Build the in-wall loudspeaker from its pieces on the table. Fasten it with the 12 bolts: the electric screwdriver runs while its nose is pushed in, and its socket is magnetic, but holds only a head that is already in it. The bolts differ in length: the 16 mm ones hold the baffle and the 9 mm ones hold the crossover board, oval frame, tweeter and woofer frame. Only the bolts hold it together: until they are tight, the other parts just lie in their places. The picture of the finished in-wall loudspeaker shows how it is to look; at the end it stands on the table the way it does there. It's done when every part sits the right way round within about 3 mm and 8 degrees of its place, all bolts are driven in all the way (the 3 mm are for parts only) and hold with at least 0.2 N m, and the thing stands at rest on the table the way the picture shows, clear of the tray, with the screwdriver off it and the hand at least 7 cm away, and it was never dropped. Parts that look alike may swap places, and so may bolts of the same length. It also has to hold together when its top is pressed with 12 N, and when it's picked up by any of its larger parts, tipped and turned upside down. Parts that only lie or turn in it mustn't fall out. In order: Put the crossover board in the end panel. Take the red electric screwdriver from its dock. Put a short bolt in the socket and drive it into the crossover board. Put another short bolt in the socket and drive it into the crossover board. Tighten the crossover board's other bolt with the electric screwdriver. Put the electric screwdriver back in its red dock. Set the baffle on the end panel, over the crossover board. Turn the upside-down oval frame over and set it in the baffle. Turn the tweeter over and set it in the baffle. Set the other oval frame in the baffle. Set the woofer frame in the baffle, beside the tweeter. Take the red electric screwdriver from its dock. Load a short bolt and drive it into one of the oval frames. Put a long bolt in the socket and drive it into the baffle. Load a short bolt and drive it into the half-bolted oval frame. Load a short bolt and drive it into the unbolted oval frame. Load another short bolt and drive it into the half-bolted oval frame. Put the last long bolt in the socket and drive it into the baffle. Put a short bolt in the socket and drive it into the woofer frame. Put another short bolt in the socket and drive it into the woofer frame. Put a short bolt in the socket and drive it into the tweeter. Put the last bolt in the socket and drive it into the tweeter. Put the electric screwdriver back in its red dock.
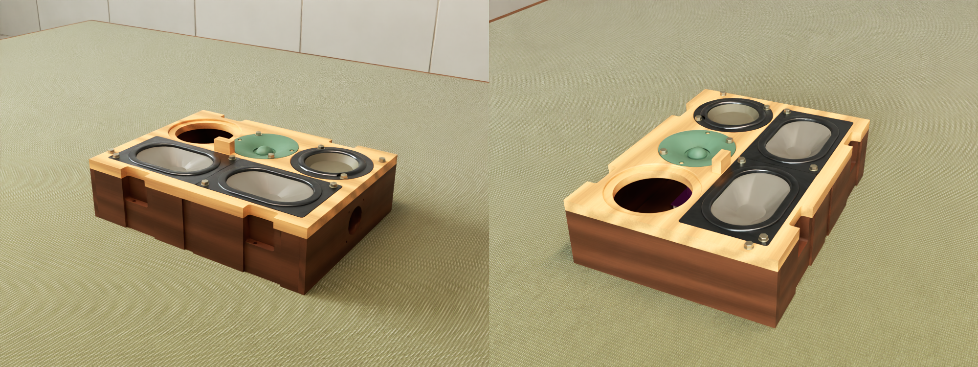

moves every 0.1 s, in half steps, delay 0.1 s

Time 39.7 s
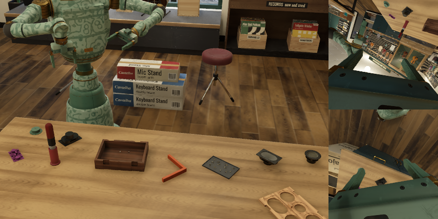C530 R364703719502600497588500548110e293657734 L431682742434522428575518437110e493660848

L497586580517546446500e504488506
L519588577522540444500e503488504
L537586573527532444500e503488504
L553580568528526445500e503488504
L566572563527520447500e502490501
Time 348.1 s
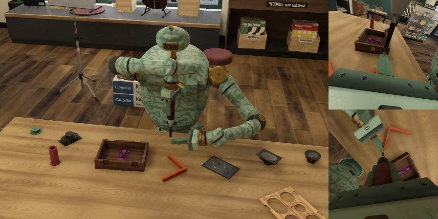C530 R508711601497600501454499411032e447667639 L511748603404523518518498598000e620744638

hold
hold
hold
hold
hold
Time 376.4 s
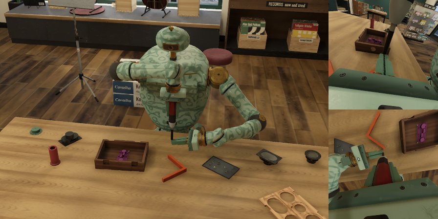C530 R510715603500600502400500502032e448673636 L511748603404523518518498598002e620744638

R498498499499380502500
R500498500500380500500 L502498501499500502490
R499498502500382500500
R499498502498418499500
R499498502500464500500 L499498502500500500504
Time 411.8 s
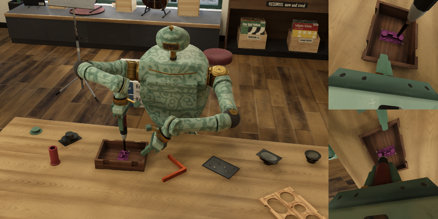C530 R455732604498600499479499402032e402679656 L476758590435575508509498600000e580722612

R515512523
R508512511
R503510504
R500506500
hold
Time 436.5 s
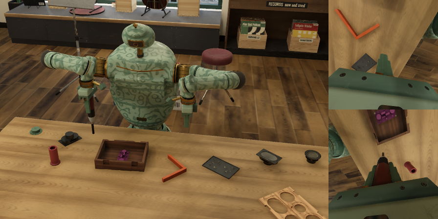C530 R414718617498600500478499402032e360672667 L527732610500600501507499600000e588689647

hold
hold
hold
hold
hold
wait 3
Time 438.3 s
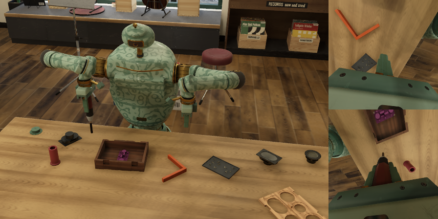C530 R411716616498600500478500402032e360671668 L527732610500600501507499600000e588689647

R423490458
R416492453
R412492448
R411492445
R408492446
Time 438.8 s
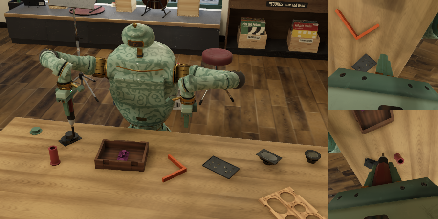C530 R391715604499600500478500402032e358671670 L527732610500600501507499600000e588689647

R409494449
R416494453
R430494457
R451494468
R471494483
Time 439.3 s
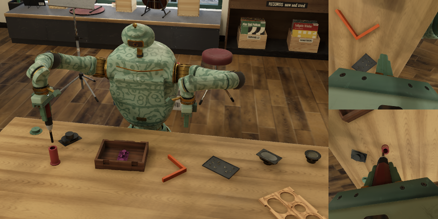C530 R369714592499600500478500402032e363672665 L527732610500600501507499600000e588689647

R486496493
hold
R502496501
hold
hold
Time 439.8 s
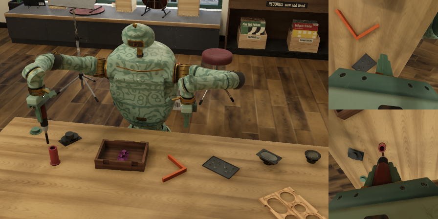C530 R367714590498600500478499402032e365672663 L527732610500600501507499600000e588689647

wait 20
R504498502
R511500501
R519508498
R526520498
R526536498
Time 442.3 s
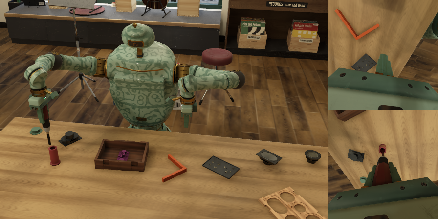C530 R369715589498600500478499402032e365673662 L527732610500600501507499600000e588689647

R516554499
R506564501
R501566503
R501558503
R500540504
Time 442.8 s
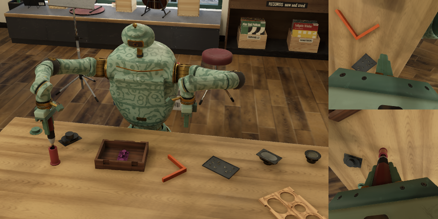C530 R372731589498600500478499402032e361680662 L527732610500600501507499600000e588689647

R499522502
R499506502
hold
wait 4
R501500503
R499504502
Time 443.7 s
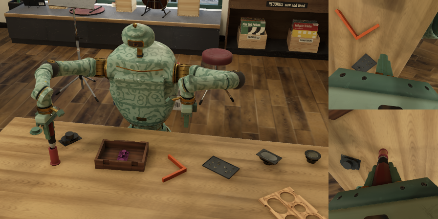C530 R372736589498600500478499402032e360683662 L527732610500600501507499600000e588689647

R499508502
R499508502
R501508503
R501506503
R502504501
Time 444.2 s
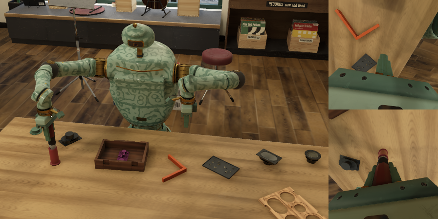C530 R372739589498600500478499402032e359684662 L527732610500600501507499600000e588689647

R504504502
R504504502
R502496501500500500500
hold
hold
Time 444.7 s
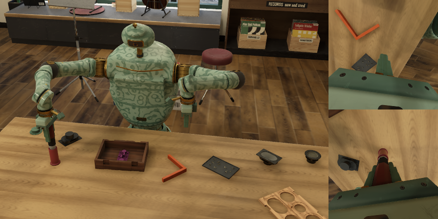C530 R372740589497600500478499402032e359685662 L527732610500600501507499600000e588689647

hold
hold
R502496501
hold
R502498501498500499533
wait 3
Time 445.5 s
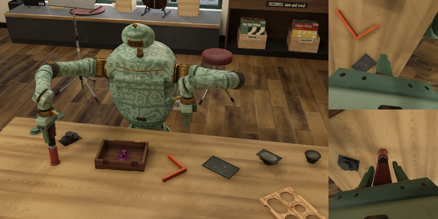C530 R372739589497600499478499402065e359685662 L527732610500600501507499600000e588689647

hold
hold
R499494502
R499482502
R500462500
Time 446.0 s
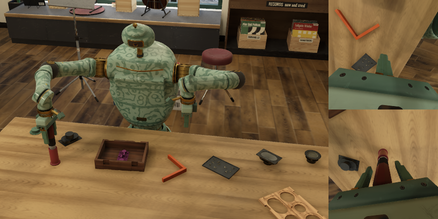C530 R372739589497600499478499402065e359685662 L527732610500600501507499600000e588689647

R502438501
R501420503
R499414502
R500420500
R501438498
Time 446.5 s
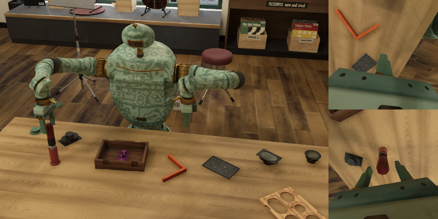C530 R372721589498600499478499402065e364675662 L527732610500600501507499600000e588689647

R502460501
R502482501
hold
hold
hold
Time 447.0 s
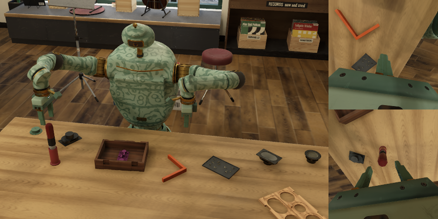C530 R372714589497600499478499402065e367672662 L527732610500600501507499600000e588689647

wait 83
R499494502
R499490502
R501482503
R501474503
R501468503502500501500
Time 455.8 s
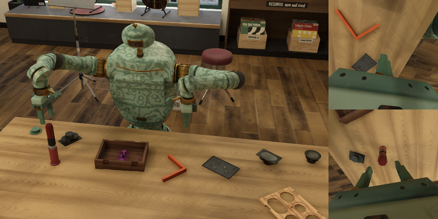C530 R372712589497600499478499402065e368671662 L527732610500600501507499600000e588689647

R501468503
R499478502502500501500
R499490502
R499498502
hold
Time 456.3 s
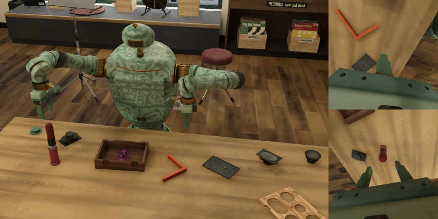C530 R372707589497600501478500402065e371668661 L527732610500600501507499600000e588689647

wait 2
B500501499
B499506498
B497512495
B496518493
B495524490
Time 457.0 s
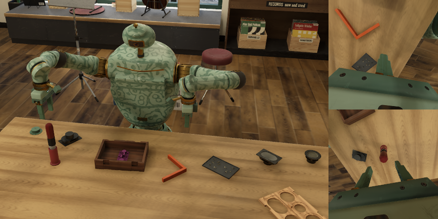C530 R374707590497600501477500403065e374668662 L529732609500600501508499600000e592689646

B494531488
B493537485
B492542483
B491547481
B490551480
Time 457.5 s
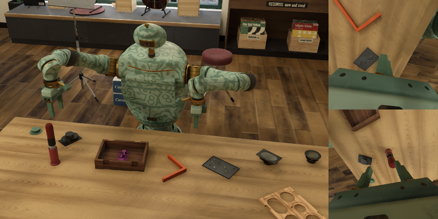C530 R383707595497600501473500404065e386668667 L539732608500600501513499599000e603689641

B489555479
B489558477
B488560476
B488562475
B488564475
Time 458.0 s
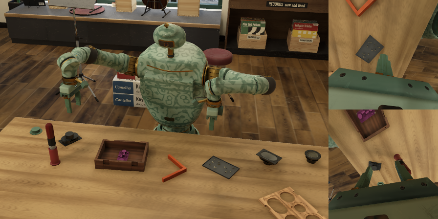C530 R401707603497600501465500406065e410668674 L558732603500600501520499598000e624689631

B488564475
B488564475
B488563475
B488561475
B489559477
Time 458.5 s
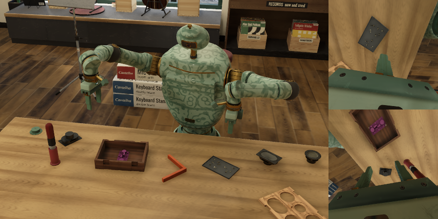C530 R423707610497600501457500410065e438668680 L579732596500600501529499596000e647689618

B489556478
B490553479
B490549481
B491544483
B492538485
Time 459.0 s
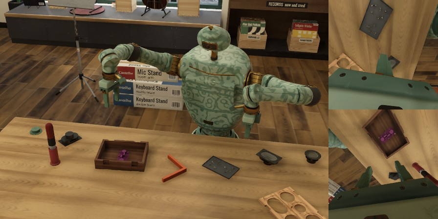C530 R442707615497600502450500413065e462668683 L597732588500600501537499593000e666689605

B494533487
B495527489
B496521492
B497514494
B498508497
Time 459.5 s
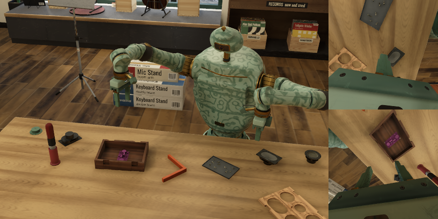C530 R453707616497600502446500416065e476668684 L606732583500600501541499591000e676689597

hold
hold
hold
hold
hold
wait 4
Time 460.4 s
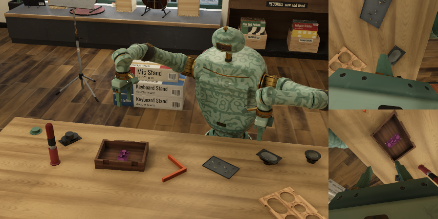C530 R454707617497600502446500416065e478668684 L607732583500600501541499591000e678689596

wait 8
L501500498500500500530
L505502489500504500500
L511506474500508500500
L519510454500514500500
L526516437500520500500
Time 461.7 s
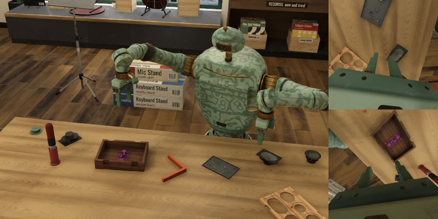C530 R454707617497600502446500416065e478668684 L609733577500600502546499589030e678689596

L529520421500524500500
L532522411498526499500
L533520409498528499500
L532520411497528501500
L530520412497528501500
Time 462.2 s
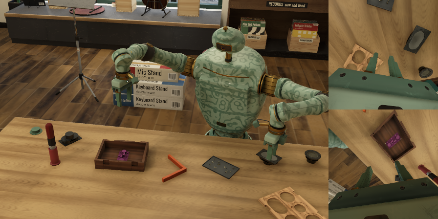C530 R454707617497600502446500416065e478668684 L617738557501600502564498577030e677690596

L529522409498528499500
L529522409498528499500
L529522409498526499500
L530522412497526501500
L530522416498526499500
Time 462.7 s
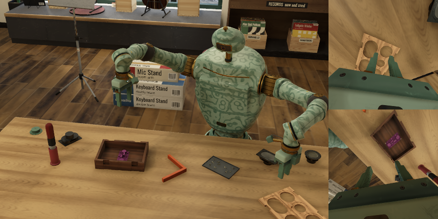C530 R454707617497600502446500416065e478668684 L625744534501600502580498559030e668691591

L525522430498522499500
L518520447498516499500
L511516470
L505512487497504501500
L500508496
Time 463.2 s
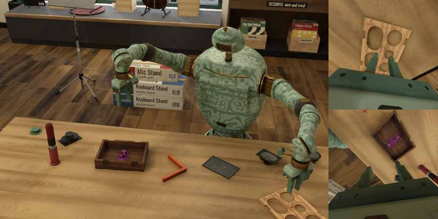C530 R454707617497600502446500416065e478668684 L630749520501600502588498547030e654695587

L501506498
hold
hold
hold
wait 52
L502504501
